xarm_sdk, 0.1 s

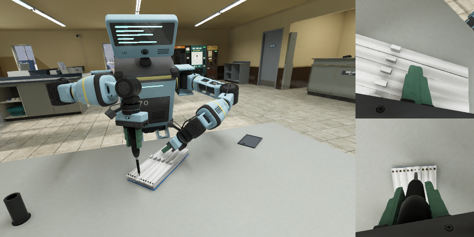R 564 -106 182, 7 -4 -100, -58 -81 -1, 34. L 427 28 58, -47 -59 -65, -78 63 -1, 0. Base. Camera 1173 -84 474, -92 23 -32, 25 97 -4
right.set_servo_cartesian([564.4, -106.3, 181.6, -179.6, -4.6, -35.7])
right.set_gripper_position(263)
left.set_servo_cartesian([427.2, 28.1, 58.4, -178.8, -49.3, -130.0])
left.set_gripper_position(0)
base.move(0.0, 0.0, 0.0)

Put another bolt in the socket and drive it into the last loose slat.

right.set_servo_cartesian([564.4, -106.3, 178.6, -179.6, -4.7, -35.7])
right.set_gripper_position(2)
left.set_servo_cartesian([423.3, 28.3, 47.8, -178.5, -46.3, -130.2])
